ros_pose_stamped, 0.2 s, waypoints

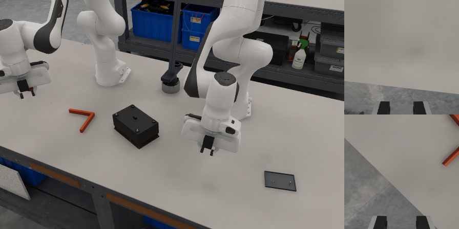R 615 -336 1018, 0 0 -100, -76 65 0, 33. L 532 378 929, 19 -6 -98, -8 99 -8, 26. Camera 1274 567 1697, -71 -31 -63, -41 91 1
right_pose: {position: {x: 0.6147, y: -0.3358, z: 1.0185}, orientation: {x: 0.420, y: -0.907, z: -0.001, w: 0.002}}
right_gripper: {position: 0.0326}
left_pose: {position: {x: 0.5323, y: 0.3780, z: 0.9289}, orientation: {x: -0.041, y: 0.994, z: -0.035, w: 0.093}}
left_gripper: {position: 0.0259}

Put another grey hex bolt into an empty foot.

left_pose: {position: {x: 0.5188, y: 0.4285, z: 0.9250}, orientation: {x: -0.032, y: 0.994, z: -0.033, w: 0.103}}
left_gripper: {position: 0.0207}
